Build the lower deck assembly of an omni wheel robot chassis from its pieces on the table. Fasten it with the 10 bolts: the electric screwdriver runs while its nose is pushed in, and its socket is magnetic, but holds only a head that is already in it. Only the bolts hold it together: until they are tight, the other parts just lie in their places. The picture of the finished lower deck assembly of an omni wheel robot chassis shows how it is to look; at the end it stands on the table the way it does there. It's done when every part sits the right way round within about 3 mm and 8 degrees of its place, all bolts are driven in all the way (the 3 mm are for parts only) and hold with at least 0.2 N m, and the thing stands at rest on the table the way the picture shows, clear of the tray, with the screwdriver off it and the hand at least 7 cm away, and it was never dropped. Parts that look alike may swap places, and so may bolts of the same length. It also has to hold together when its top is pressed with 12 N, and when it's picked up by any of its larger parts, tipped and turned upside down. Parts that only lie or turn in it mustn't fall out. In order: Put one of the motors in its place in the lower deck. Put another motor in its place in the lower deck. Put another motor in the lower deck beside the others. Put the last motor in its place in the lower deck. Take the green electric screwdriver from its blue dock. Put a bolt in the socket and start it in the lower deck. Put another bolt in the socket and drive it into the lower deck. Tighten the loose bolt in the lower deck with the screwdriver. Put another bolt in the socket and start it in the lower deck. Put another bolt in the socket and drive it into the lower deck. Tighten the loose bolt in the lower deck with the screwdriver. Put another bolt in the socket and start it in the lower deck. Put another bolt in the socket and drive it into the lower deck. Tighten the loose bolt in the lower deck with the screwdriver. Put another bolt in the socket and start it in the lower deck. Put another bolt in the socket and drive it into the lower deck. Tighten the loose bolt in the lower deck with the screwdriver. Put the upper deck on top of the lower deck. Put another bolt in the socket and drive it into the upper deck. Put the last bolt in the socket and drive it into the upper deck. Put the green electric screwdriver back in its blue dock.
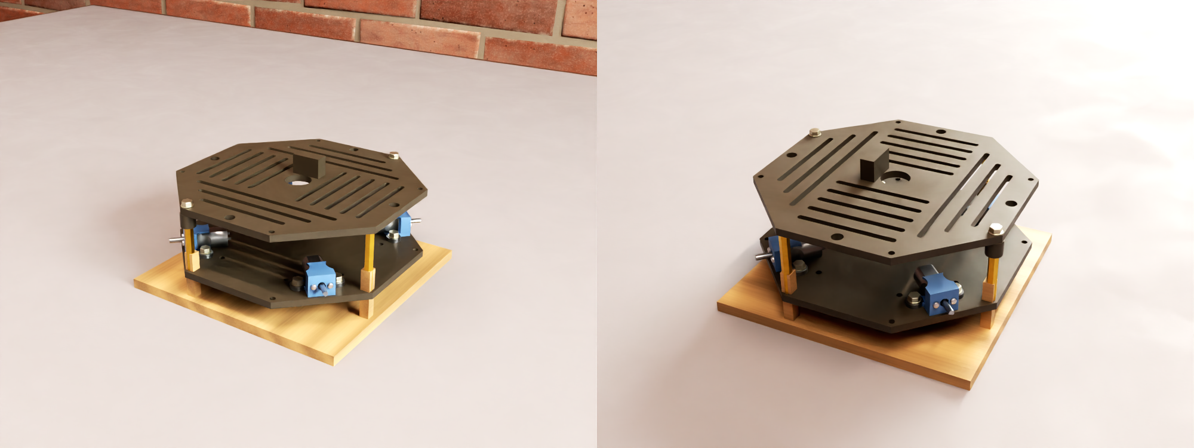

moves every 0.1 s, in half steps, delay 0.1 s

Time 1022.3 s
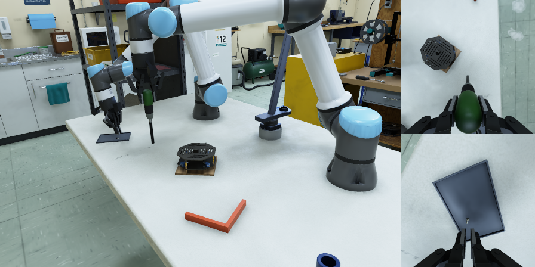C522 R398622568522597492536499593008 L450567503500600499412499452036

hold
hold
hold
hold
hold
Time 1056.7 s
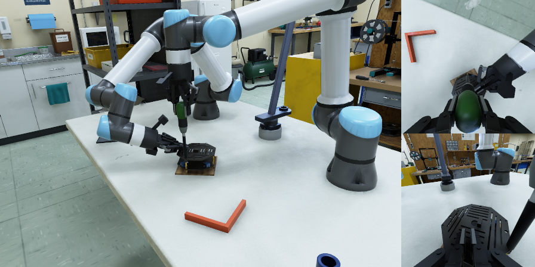C522 R479613499588541522522505403008 L481574482499600500419499558036

hold
hold
hold
hold
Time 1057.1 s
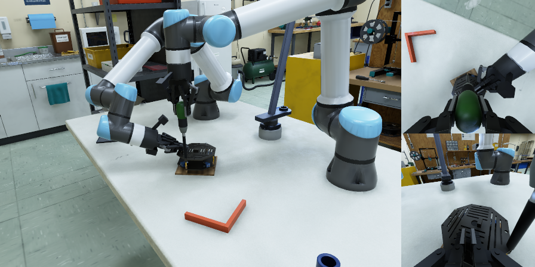C522 R479613499588541522522505403008 L481574482499600500419499558036

hold
hold
hold
L500506500
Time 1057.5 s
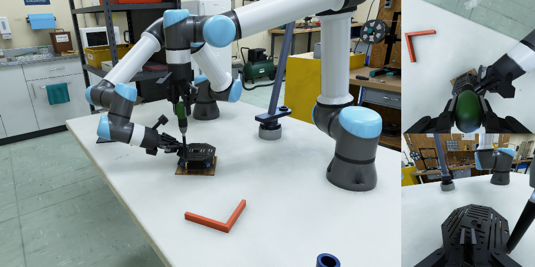C522 R479613499588541522522505403008 L481574482499600500419499558036

L501510498
hold
L500506500
hold
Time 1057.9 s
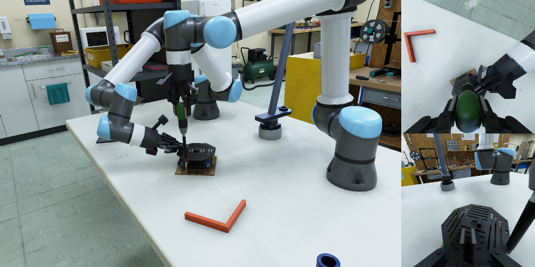C522 R479613499588541522522505403008 L481574482499600500419499558036

L500508500
hold
hold
hold
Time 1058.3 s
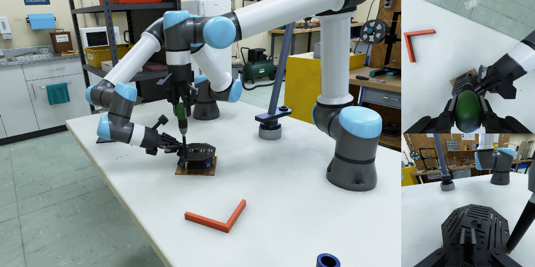C522 R479613499588541522522505403008 L481574482499600500419499558036

hold
hold
L500508500
hold
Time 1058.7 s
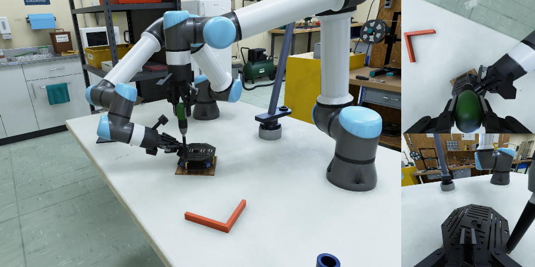C522 R479613499588541522522505403008 L481575482499600500419499558036

hold
hold
hold
hold
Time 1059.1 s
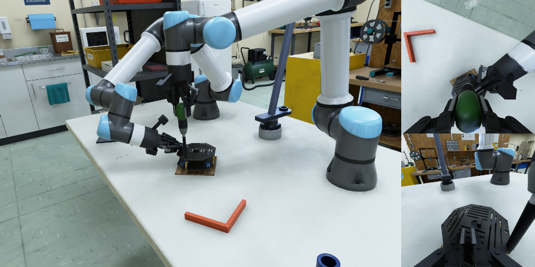C522 R479613499588541522522505403008 L481575482499600500419499558036

L500508500
hold
hold
hold
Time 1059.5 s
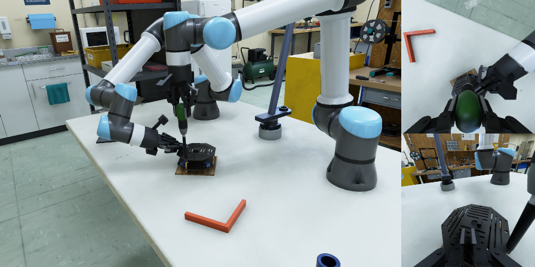C522 R479613499588541522522505403008 L481575482499600500419499558036

hold
hold
hold
L500508500
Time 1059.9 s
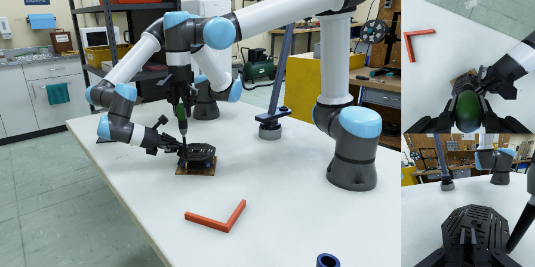C522 R479613499588541522522505403008 L481575482499600500419499558036

hold
hold
hold
hold
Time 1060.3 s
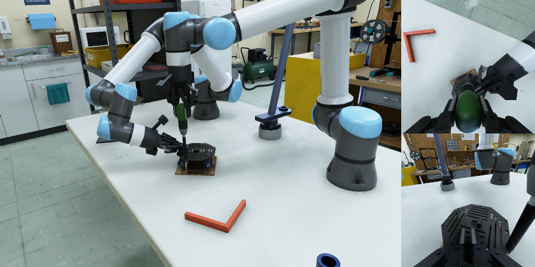C522 R479613499588541522522505403008 L481575482499600500419499558036

hold
hold
hold
L500508500
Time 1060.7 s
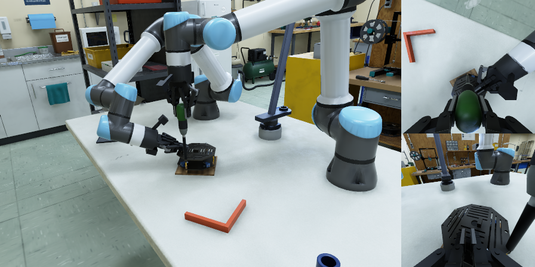C522 R479613499588541522522505403008 L481575482499600500419499558036

hold
hold
hold
hold
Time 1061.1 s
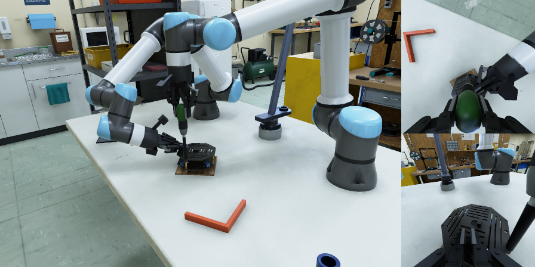C522 R479613499588541522522505403008 L481575482499600500419499558036

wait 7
L500506500
L500498500
L500492500
L500492500
L500490500
hold
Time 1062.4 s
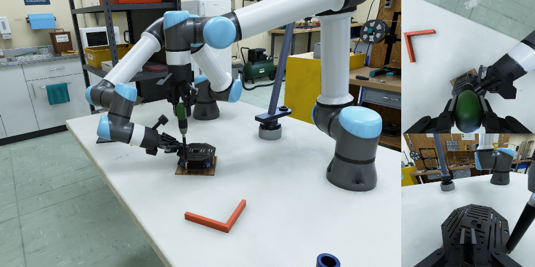C522 R479613499588541522522505403008 L481574482499600500419499558036

L500494500
hold
hold
L500498500
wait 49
R500506500 L500496500
R499496502 L500486500
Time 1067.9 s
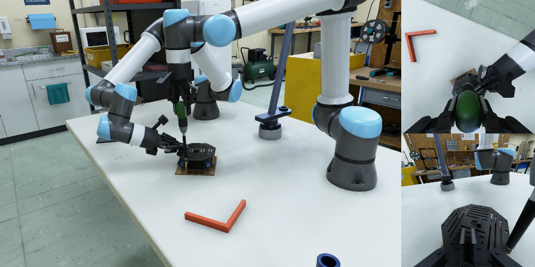C522 R479613499588541522522505403008 L481573482499600500419499558036

R496480502499500502540 L501470498
R483468503500500500540 L502448494
R462466505500500500540 L507432486
R438468505500500500529 L521434463
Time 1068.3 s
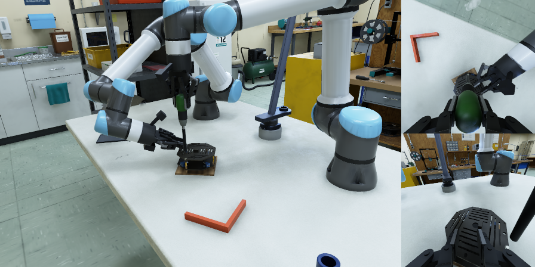C522 R475608499588541522522505403048 L482563481499600500419499558036

R421468508 L534444441
R411470509 L540458425
R408468509 L543468418
R411470509 L545480414
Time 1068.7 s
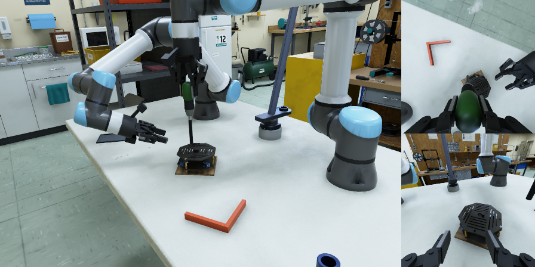C522 R456601501588542522522505403061 L490553465499600501419498558036

R421472508 L548490414
R441480508 L549496412
R461486504 L548496409
R480494501 L547498411
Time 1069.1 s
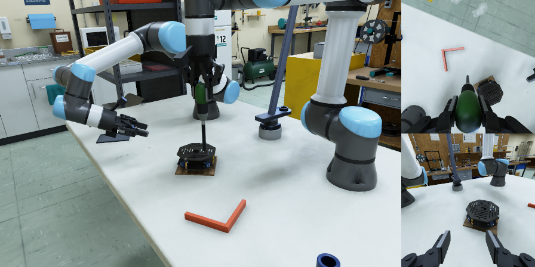C522 R442595503588542522522505403061 L502552443499600501419498558036

R494498501 L547498411
L546498413
L548498414
L549498412
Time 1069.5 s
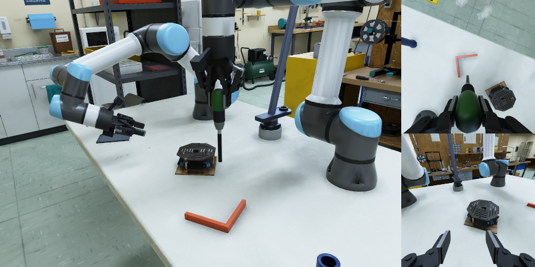C522 R442595503588541522522505403061 L513552424499600501419498558036

L548496409
L547498411
L549500412
L547500411
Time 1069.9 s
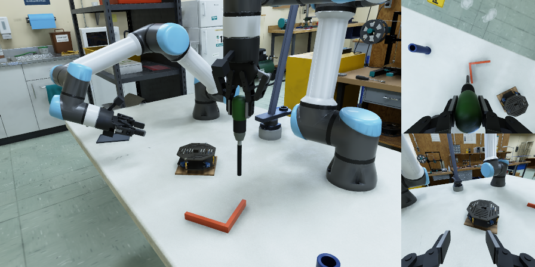C522 R442595503588541522522505403061 L522551407499600501419498558036

L546500410
L547498411
L547498411
L547498411
